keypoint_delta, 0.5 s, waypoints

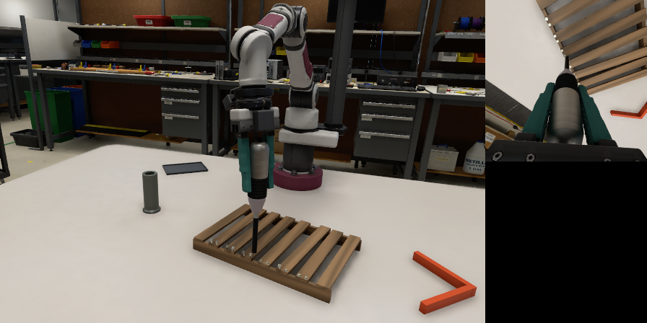R 36 239 608, 8 98 -16, 89 0 46, 36. Camera 428, 1 31 95, 100 -3 0

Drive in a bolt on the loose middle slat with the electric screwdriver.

R493500501510499503493499493
